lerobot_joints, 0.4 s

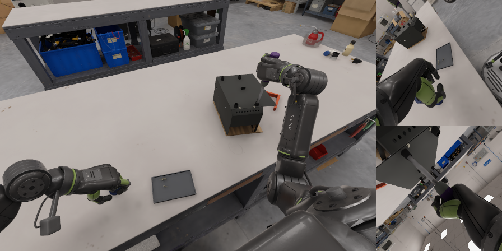R joints 22 26 38 109 -149 69 66, 504 -582 294, 60 -79 -10, 75 61 -27, 0, tips 35 64 103, 20 39 66, 5 37 67, -9 32 64, -23 34 64. L joints 46 42 -58 116 77 -66 -25, 376 63 92, 0 -4 -100, -10 99 -4, 5, tips 18 -33 106, 18 -62 108, 7 -43 74, -10 -41 66, -21 -39 59. Torso joints 396. Base. Head -26 46. Camera 93 -36 606, 62 -31 -72, -44 -90 0
{"right_j1.pos": 21.7, "right_j2.pos": 25.7, "right_j3.pos": 37.9, "right_j4.pos": 109.1, "right_j5.pos": -148.5, "right_j6.pos": 68.7, "right_j7.pos": 66.2, "right_grip.pos": 0, "right_thumb_x.pos": 34.8, "right_thumb_y.pos": 64.2, "right_thumb_z.pos": 102.6, "right_index_x.pos": 19.9, "right_index_y.pos": 39.1, "right_index_z.pos": 66.4, "right_middle_x.pos": 5.2, "right_middle_y.pos": 37.3, "right_middle_z.pos": 67.2, "right_ring_x.pos": -9.0, "right_ring_y.pos": 32.1, "right_ring_z.pos": 64.0, "right_little_x.pos": -23.3, "right_little_y.pos": 34.5, "right_little_z.pos": 63.8, "left_j1.pos": 46.2, "left_j2.pos": 42.2, "left_j3.pos": -58.0, "left_j4.pos": 115.7, "left_j5.pos": 77.1, "left_j6.pos": -66.4, "left_j7.pos": -24.9, "left_grip.pos": 5, "left_thumb_x.pos": 17.8, "left_thumb_y.pos": -32.6, "left_thumb_z.pos": 105.9, "left_index_x.pos": 17.9, "left_index_y.pos": -61.7, "left_index_z.pos": 107.6, "left_middle_x.pos": 6.6, "left_middle_y.pos": -43.4, "left_middle_z.pos": 74.0, "left_ring_x.pos": -9.7, "left_ring_y.pos": -40.6, "left_ring_z.pos": 66.0, "left_little_x.pos": -21.1, "left_little_y.pos": -39.1, "left_little_z.pos": 59.4, "t1.pos": 395.7, "forward.pos": 0.0, "left.pos": 0.0, "turn_left.pos": 0.0, "pan.pos": -26.3, "tilt.pos": 45.9}

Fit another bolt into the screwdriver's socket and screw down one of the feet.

{"right_j1.pos": 21.1, "right_j2.pos": 25.1, "right_j3.pos": 38.2, "right_j4.pos": 108.8, "right_j5.pos": -148.2, "right_j6.pos": 67.5, "right_j7.pos": 65.6, "right_grip.pos": 0, "right_thumb_x.pos": 34.2, "right_thumb_y.pos": 65.0, "right_thumb_z.pos": 102.3, "right_index_x.pos": 21.2, "right_index_y.pos": 46.1, "right_index_z.pos": 57.5, "right_middle_x.pos": 5.5, "right_middle_y.pos": 45.3, "right_middle_z.pos": 57.1, "right_ring_x.pos": -10.9, "right_ring_y.pos": 42.1, "right_ring_z.pos": 52.1, "right_little_x.pos": -23.2, "right_little_y.pos": 40.9, "right_little_z.pos": 44.8, "left_j1.pos": 46.2, "left_j2.pos": 42.1, "left_j3.pos": -58.0, "left_j4.pos": 115.7, "left_j5.pos": 77.1, "left_j6.pos": -66.4, "left_j7.pos": -24.8, "left_grip.pos": 5, "left_thumb_x.pos": 17.9, "left_thumb_y.pos": -32.5, "left_thumb_z.pos": 106.0, "left_index_x.pos": 17.8, "left_index_y.pos": -61.6, "left_index_z.pos": 107.5, "left_middle_x.pos": 6.6, "left_middle_y.pos": -43.1, "left_middle_z.pos": 74.8, "left_ring_x.pos": -9.7, "left_ring_y.pos": -40.6, "left_ring_z.pos": 66.0, "left_little_x.pos": -20.9, "left_little_y.pos": -39.1, "left_little_z.pos": 59.5, "t1.pos": 395.6, "forward.pos": 0.0, "left.pos": 0.0, "turn_left.pos": 0.0, "pan.pos": -26.1, "tilt.pos": 46.0}
